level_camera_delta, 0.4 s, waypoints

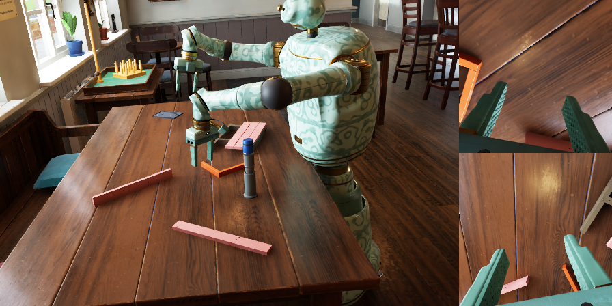R -208 412 1692, -20 98 -6, 93 21 31, 62. L -131 572 1303, -10 99 4, -69 -4 -72, 62. Base. Camera 683, -2 39 92, 100 6 0

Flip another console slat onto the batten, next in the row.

R500500500499500499500 L475503447513447506500 B500501500
